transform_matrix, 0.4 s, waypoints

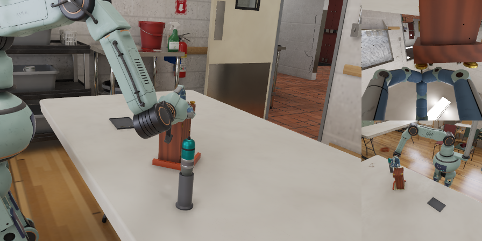R 514 -305 226, 76 65 -2, -55 65 53, 1, tips 0 -8 132, 7 5 132, -7 4 132. Base. Camera -50 -1214 494, 50 81 -29, 86 -51 6
matrix: -0.356 -0.547 0.758 0.514 0.388 0.651 0.652 -0.305 -0.850 0.526 -0.019 0.226; gripper: 0.001; thumb: 0.000 -0.008 0.132; index: 0.007 0.005 0.132; middle: -0.007 0.004 0.132
base: 0.000 0.000 0.000

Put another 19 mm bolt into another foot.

matrix: -0.356 -0.547 0.758 0.514 0.388 0.651 0.652 -0.305 -0.850 0.526 -0.020 0.224; gripper: 0.000; thumb: 0.000 -0.007 0.132; index: 0.005 0.003 0.130; middle: -0.006 0.003 0.131
